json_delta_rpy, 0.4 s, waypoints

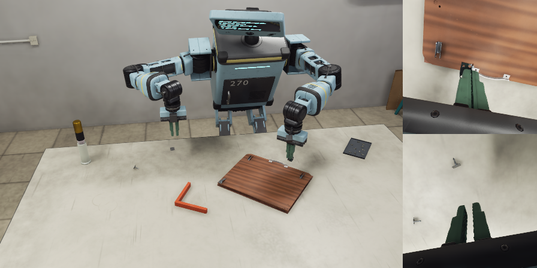R 430 -399 133, 0 0 -100, 1 100 0, 11. L 619 71 94, 0 0 -100, -64 -77 0, 0. Base. Camera 1870 -394 995, -85 7 -52, 10 99 -3

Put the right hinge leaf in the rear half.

{"right": {"position": {"x": 0.4, "y": 0.4, "z": -0.1}}, "left": {"position": {"x": -0.1, "y": -0.1, "z": 0.1}, "rotation": {"roll": 0.0, "pitch": 0.0, "yaw": -0.1}}, "base": {"forward": 29.0, "left": -8.2, "turn_left": -0.1}}
